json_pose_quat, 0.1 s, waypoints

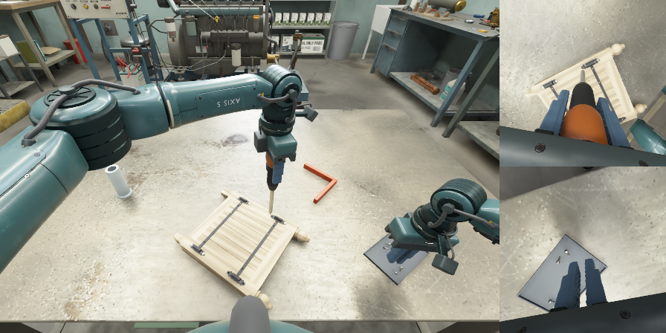R 379 -342 66, 1 9 -100, 6 99 9, 9. L 518 -57 209, 1 -2 -100, -97 -26 0, 37. Base. Head 0 41. Camera 114 0 578, 75 0 -66, 0 -100 0
{"right": {"position": [0.379, -0.342, 0.066], "rotation": [0.004, 0.033, 0.998, 0.045], "gripper": 0.009}, "left": {"position": [0.518, -0.057, 0.209], "rotation": [0.004, 0.792, -0.610, 0.007], "gripper": 0.037}, "base": [0.000, 0.000, 0.000], "head": [0.000, 0.716]}

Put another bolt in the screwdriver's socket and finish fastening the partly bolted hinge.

{"right": {"position": [0.378, -0.360, 0.028], "rotation": [0.001, -0.065, 0.998, 0.000]}, "left": {"position": [0.518, -0.057, 0.207], "rotation": [0.006, 0.791, -0.611, 0.007], "gripper": 0.027}, "head": [0.011, 0.716]}
